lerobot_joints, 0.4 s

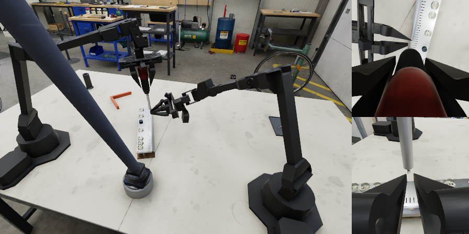R joints 50 29 95 85 56 62, 276 43 118, -36 86 -37, 92 39 1, 8. L joints 63 18 60 1 98 92, 267 63 257, 2 -8 -100, -49 87 -7, 34. Camera -310 -211 571, 77 20 -60, 26 -97 1
{"right_j1.pos": 49.5, "right_j2.pos": 28.8, "right_j3.pos": 95.5, "right_j4.pos": 85.4, "right_j5.pos": 56.3, "right_j6.pos": 62.0, "right_grip.pos": 12, "left_j1.pos": 62.6, "left_j2.pos": 17.9, "left_j3.pos": 59.7, "left_j4.pos": 1.2, "left_j5.pos": 98.1, "left_j6.pos": 91.9, "left_grip.pos": 52}

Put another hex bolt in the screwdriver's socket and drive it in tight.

{"right_j1.pos": 52.6, "right_j2.pos": 29.1, "right_j3.pos": 92.9, "right_j4.pos": 74.3, "right_j5.pos": 50.8, "right_j6.pos": 73.4, "right_grip.pos": 13, "left_j1.pos": 64.5, "left_j2.pos": 15.7, "left_j3.pos": 64.2, "left_j4.pos": 1.0, "left_j5.pos": 96.6, "left_j6.pos": 92.5, "left_grip.pos": 36}
